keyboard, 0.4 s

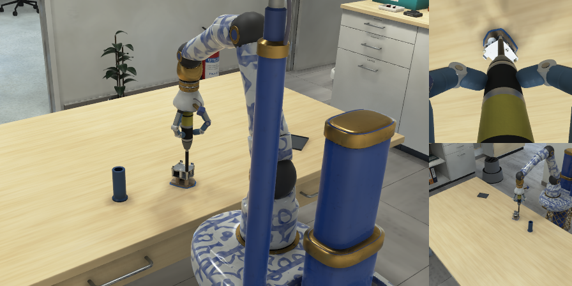R -62 699 1513, -2 100 3, -100 -3 7, 29, tips 0 -23 131, 23 12 131, -16 9 131. Base. Camera 884, 1 43 90, 100 -3 0

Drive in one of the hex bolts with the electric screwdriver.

> x15
